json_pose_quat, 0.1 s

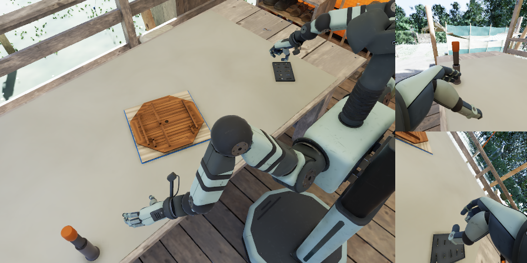R 504 -290 152, 0 0 -100, 99 17 0, 16, tips 14 19 91, 14 60 92, 5 36 62, -8 34 55. L 349 593 139, 78 12 -62, 4 -99 -13, 81, tips 12 10 103, 17 -89 104, 3 -90 105, -11 -90 102. Base. Camera -73 676 994, 48 -39 -79, -66 -75 -4
{"right": {"position": [0.504, -0.290, 0.152], "rotation": [0.002, 0.644, 0.765, 0.000], "gripper": 0.016, "thumb": [0.014, 0.019, 0.091], "index": [0.014, 0.060, 0.092], "middle": [0.005, 0.036, 0.062], "ring": [-0.008, 0.034, 0.055]}, "left": {"position": [0.349, 0.593, 0.139], "rotation": [0.070, -0.900, 0.010, -0.430], "gripper": 0.081, "thumb": [0.012, 0.010, 0.103], "index": [0.017, -0.089, 0.104], "middle": [0.003, -0.090, 0.105], "ring": [-0.011, -0.090, 0.102]}, "base": [0.000, 0.000, 0.000]}

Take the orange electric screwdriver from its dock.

{"right": {"position": [0.504, -0.289, 0.152], "gripper": 0.017, "index": [0.014, 0.059, 0.092], "ring": [-0.008, 0.034, 0.056]}, "left": {"position": [0.336, 0.635, 0.142], "rotation": [0.077, -0.863, -0.014, -0.499], "index": [0.017, -0.088, 0.104], "middle": [0.004, -0.090, 0.105]}}
